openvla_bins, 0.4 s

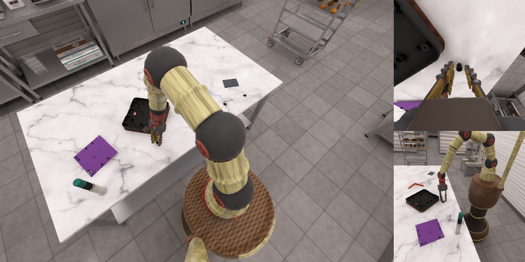R -246 66 1041, -19 65 73, 77 56 -30, 30. Base. Camera 977, 0 -48 -88

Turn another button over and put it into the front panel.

126 129 126 162 154 115 19 128 128 128
